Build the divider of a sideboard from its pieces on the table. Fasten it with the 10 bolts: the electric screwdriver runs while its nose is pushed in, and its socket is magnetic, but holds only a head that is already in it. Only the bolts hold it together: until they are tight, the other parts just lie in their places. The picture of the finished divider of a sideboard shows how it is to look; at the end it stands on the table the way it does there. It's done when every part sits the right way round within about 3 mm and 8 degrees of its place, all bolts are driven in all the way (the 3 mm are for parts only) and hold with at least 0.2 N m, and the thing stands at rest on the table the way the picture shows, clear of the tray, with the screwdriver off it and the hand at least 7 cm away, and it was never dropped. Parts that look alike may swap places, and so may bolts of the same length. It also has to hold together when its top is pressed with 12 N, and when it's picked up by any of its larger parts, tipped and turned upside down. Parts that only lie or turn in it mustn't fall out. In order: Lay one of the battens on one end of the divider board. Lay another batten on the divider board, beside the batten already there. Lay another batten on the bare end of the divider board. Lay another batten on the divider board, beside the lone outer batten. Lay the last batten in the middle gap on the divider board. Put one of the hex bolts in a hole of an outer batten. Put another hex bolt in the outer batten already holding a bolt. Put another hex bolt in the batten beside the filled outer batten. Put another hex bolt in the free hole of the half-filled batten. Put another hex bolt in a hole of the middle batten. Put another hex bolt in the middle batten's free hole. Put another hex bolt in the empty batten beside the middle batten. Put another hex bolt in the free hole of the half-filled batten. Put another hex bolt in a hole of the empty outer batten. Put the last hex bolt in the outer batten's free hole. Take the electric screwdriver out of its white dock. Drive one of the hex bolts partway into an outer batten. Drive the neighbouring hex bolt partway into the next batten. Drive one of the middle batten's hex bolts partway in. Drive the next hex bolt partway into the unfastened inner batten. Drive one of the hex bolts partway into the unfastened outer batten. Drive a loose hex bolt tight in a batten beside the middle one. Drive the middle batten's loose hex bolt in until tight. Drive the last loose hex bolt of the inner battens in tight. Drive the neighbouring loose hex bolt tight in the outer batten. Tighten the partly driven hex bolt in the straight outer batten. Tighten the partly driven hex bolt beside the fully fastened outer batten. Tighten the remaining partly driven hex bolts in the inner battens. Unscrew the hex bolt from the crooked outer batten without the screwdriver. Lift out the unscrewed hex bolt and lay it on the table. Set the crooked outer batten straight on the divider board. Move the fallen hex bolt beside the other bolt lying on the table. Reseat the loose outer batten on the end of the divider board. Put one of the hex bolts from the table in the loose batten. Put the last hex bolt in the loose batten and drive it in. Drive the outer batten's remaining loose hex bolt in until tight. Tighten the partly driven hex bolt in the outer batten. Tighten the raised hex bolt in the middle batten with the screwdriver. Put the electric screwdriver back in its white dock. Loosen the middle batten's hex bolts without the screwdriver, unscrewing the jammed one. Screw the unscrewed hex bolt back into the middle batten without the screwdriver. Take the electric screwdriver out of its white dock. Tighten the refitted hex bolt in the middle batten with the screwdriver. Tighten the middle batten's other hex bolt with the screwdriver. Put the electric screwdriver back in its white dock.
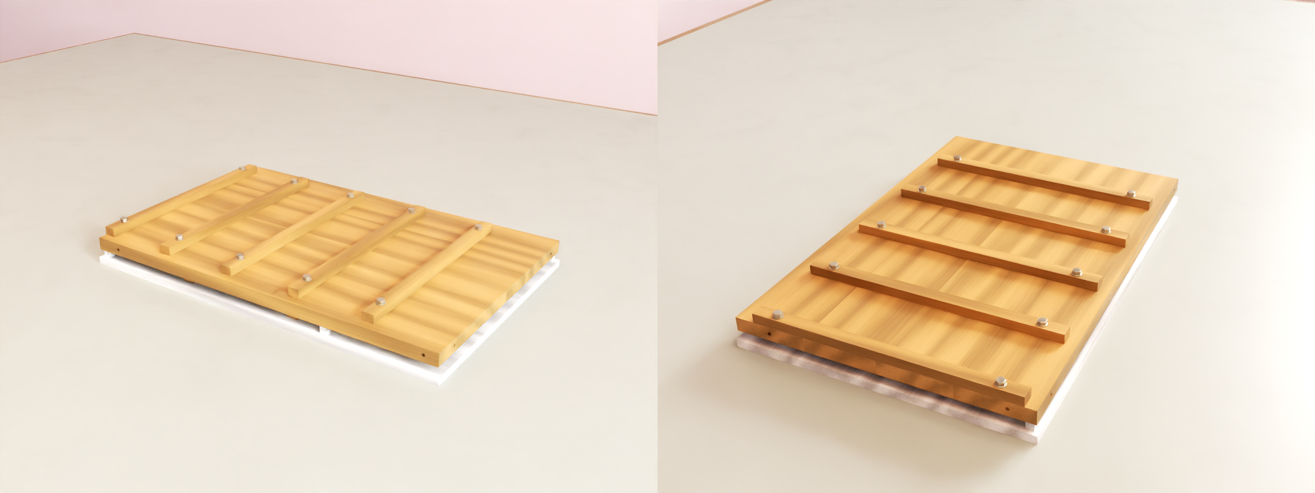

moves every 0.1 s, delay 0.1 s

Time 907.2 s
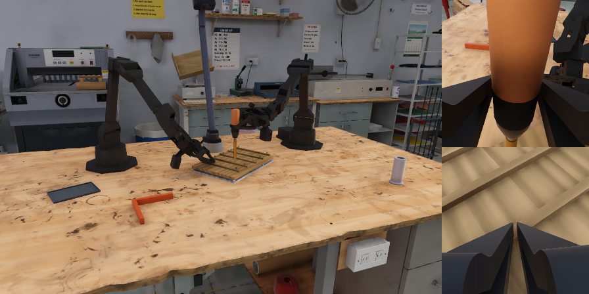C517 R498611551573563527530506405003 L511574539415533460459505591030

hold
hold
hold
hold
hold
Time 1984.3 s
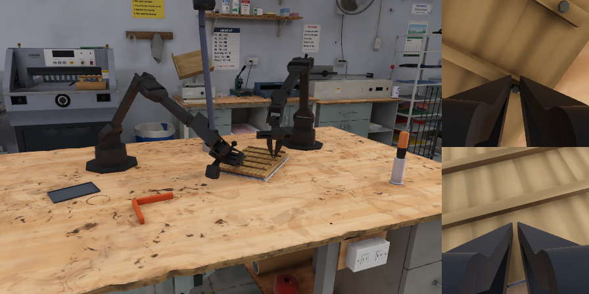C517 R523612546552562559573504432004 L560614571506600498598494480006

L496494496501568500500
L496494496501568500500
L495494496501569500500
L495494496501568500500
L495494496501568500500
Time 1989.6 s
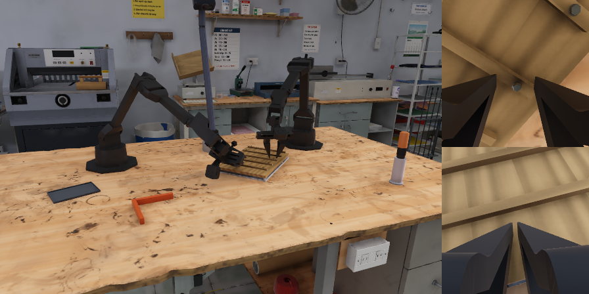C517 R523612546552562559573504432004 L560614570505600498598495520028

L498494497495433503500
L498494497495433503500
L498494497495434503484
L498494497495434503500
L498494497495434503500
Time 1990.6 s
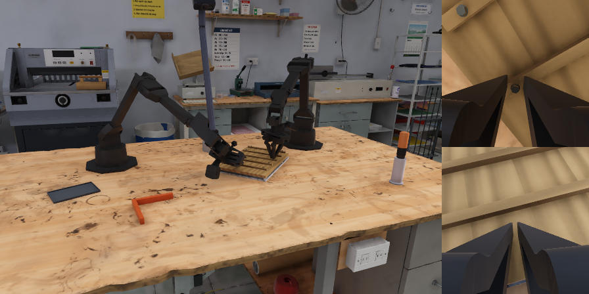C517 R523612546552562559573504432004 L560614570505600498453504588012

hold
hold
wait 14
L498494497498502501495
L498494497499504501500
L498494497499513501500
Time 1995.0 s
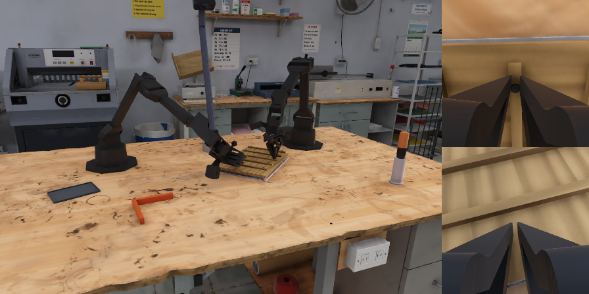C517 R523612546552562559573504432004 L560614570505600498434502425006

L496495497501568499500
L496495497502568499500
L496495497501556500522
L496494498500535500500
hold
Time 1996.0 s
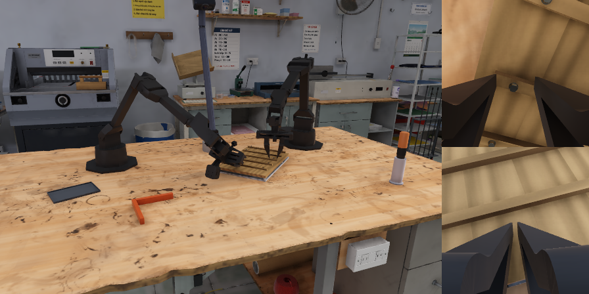C517 R523612546552562559573504432004 L560614570505600498404506526028

hold
hold
hold
hold
hold
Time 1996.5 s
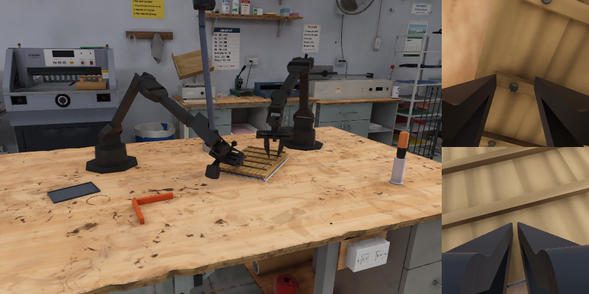C517 R523612546552562559573504432004 L560614570505600498404506526028

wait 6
L497494497498500501500
L498494497498483502500
L498494497497461502500
L498494497496442503500
L498494497496435503500
L498494497495434503500
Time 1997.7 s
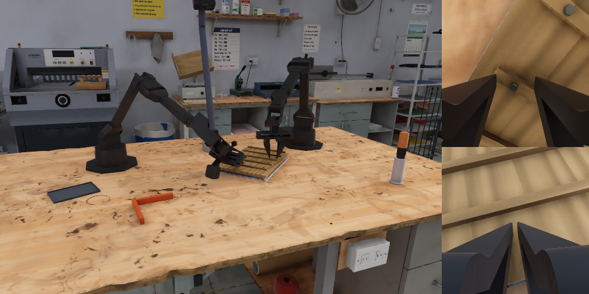C517 R523612546552562559573504432004 L560614571505600498402505481028

L498494497495433503500
L498494497495433503500
L498494497495433503500
L498494497495433503500
L498494497495433503500
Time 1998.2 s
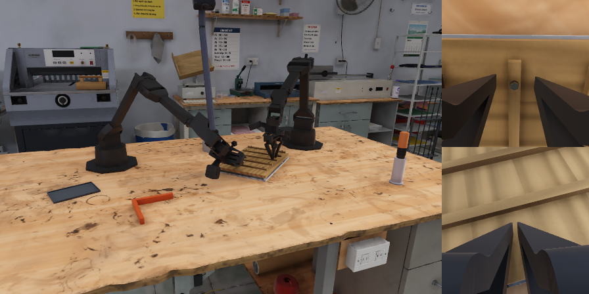C517 R523612546552562559573504432004 L560614570505600498453500411028

L498494496495434503500
L498494496495434503500
L498494496495434503500
L498494496495433503500
L498494497495433503500
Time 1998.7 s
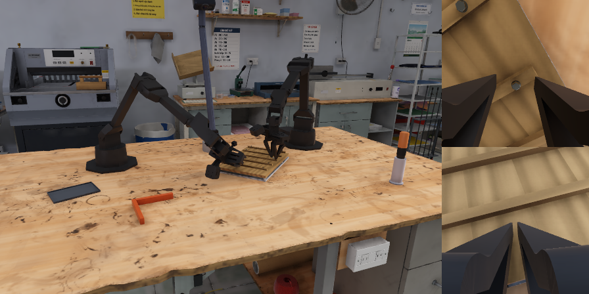C517 R523612546552562559573504432004 L560614570505600498549495413028

L498494497495434503500
L498494497495434503500
L498494497495434503500
L498494497495434503500
L498494497495433503500
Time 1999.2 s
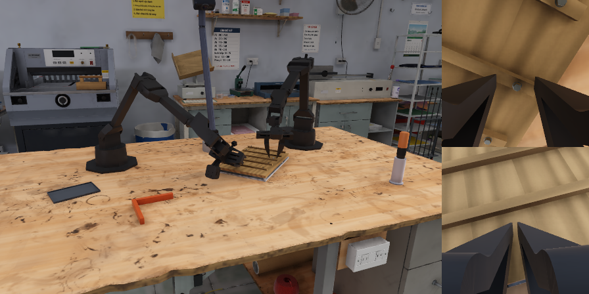C517 R523612546552562559573504432004 L560614570505600498600495504028

L498494497495434503500
L498494497495434503500
L498494497495433503500
L498494497495433503484
L498494497495433503500
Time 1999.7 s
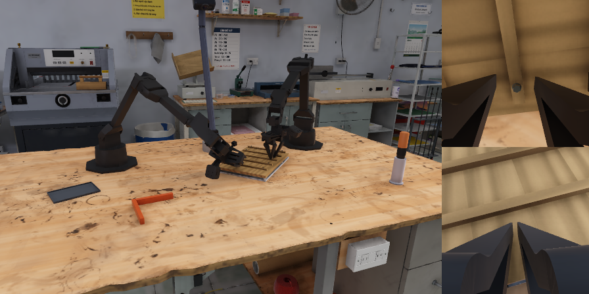C517 R523612546552562559573504432004 L560614570505600498559499580028

L498494497495434503500
L498494497495434503500
L498494497495435503500
L498494497496451503500
L498494497497473502500
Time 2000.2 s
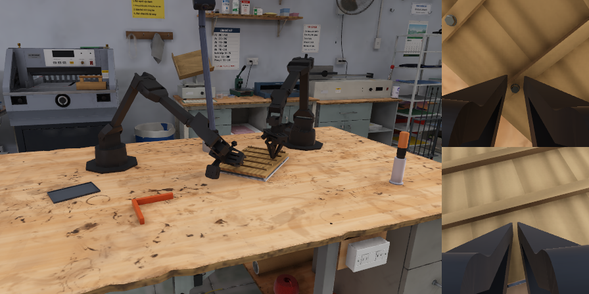C517 R523612546552562559573504432004 L560614570505600498465504594012

hold
hold
hold
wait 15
L498494497498500501495
L498494497499503501500
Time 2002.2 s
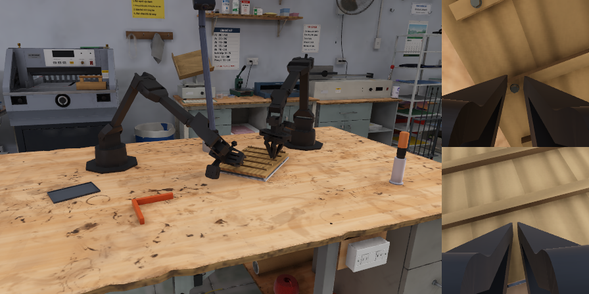C517 R523612546552562559573504432004 L560614570505600498445505583012

L498494497499510501500
L497494497500523501497
L497494497500537500500
L497495497501551500500
L497495497501561499500
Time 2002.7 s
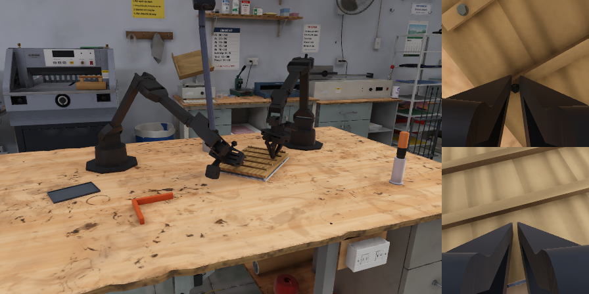C517 R523612546552562559573504432004 L560614570505600498464504593006

L497495497501566499500
L497495497501568499500
L497495497501569499500
L498495496501568499500
L498495496501568499500
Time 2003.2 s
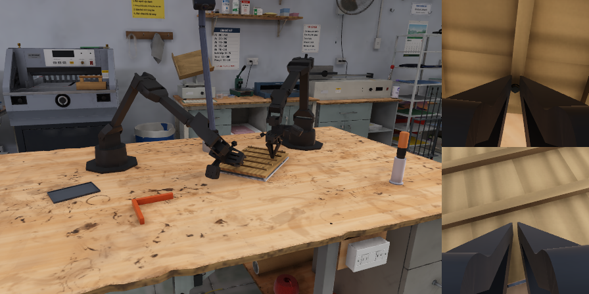C517 R523612546552562559573504432004 L560614571505600498563498577006

L497495496501568499500
L497495496501569500500
L497495495501569500500
L497495495501569500500
L497495495501568500500
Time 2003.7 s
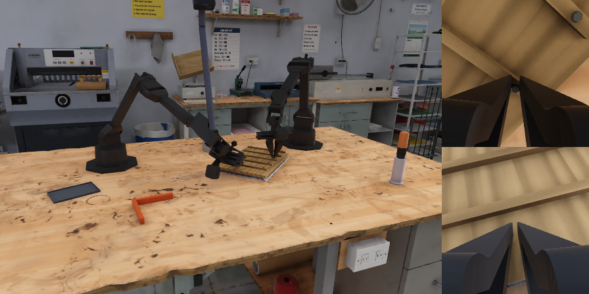C517 R523612546552562559573504432004 L560614571506600498600494497006

L496495496501567500500
L496495496501568500500
L496495496501568500500
L496495496501569500500
L496495496501568500500
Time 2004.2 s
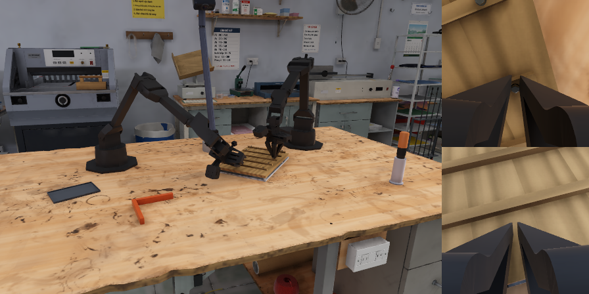C517 R523612546552562559573504432004 L560614571506600498550496414006

L496494496501568500500
L496494496501567500500
L496494496501568500500
L496495496501568500500
L496495496501568500500
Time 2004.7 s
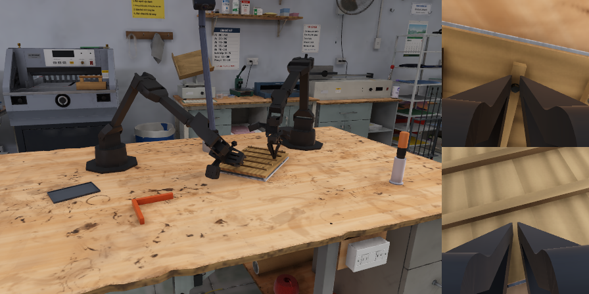C517 R523612546552562559573504432004 L560614570505600498453501412006

L496495497501568500500
L496495497501568499500
L496495497501568499500
L496495497501559499522
L496494497500539500500
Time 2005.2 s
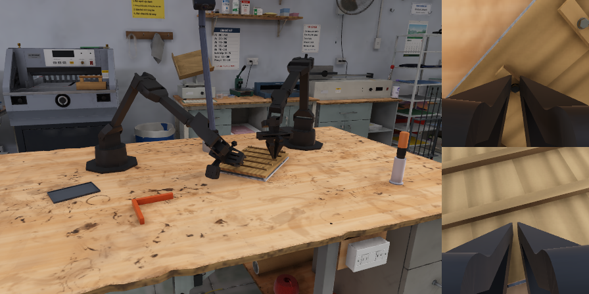C517 R523612546552562559573504432004 L560614570505600498400505503007

L497494497
L497494497499506501500
hold
hold
hold
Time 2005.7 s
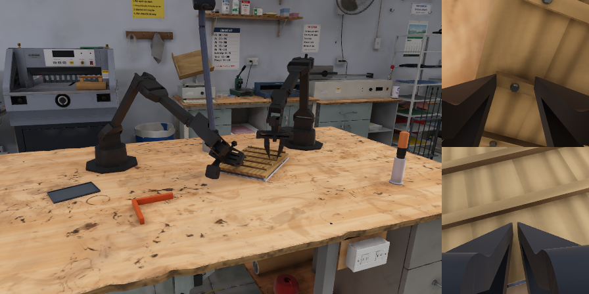C517 R523612546552562559573504432004 L560614570505600498404506527028

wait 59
L498493497
L497489496497500502500
L497484496497500502505
L497477495
L498467495497498502508
L500457495496494503500
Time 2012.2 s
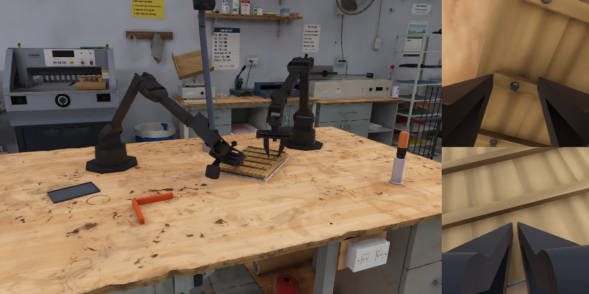C517 R523612546552562559573504432004 L560612570506600498404506527037

L505453495497488505500
L513460496499478507500
L520471496501468508503
L524481494502461509500
L525486493502457510500
